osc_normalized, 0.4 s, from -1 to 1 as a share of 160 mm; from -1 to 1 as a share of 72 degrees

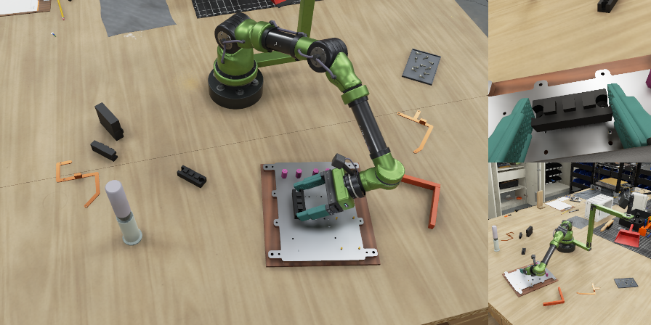R 472 54 52, -19 -85 -50, -98 22 0, 76. Camera 1047 -240 1033, -59 15 -79, 24 97 0

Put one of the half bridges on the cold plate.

[-0.004, 0.000, -0.057, 0.000, 0.000, 0.000, -0.41]
